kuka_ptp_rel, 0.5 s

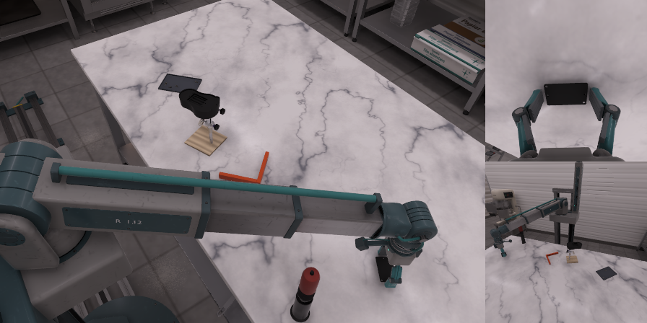R joints 31 77 159 159 0 -77 5, 699 -387 13, 0 0 -100, 59 81 0, 77. Torso joints 691. Base. Camera 136 -548 972, 37 54 -76, 82 -57 0

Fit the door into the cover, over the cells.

PTP_REL {A1 -0.07, A2 0.00, A3 0.0, A4 0.0, A5 0.00, A6 0.01, A7 0.08}
GRIP(66.0)
